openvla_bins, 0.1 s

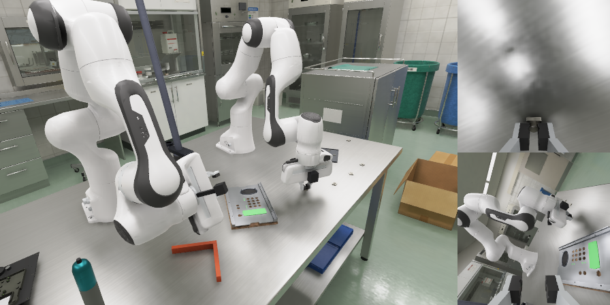R -31 81 766, 69 -33 64, 36 93 9, 25. L 298 131 1057, 5 91 41, 95 -17 26, 9. Camera 585, -5 -91 -41

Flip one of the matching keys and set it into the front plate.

128 128 128 128 128 128 79 126 114 121 124 127 131 0
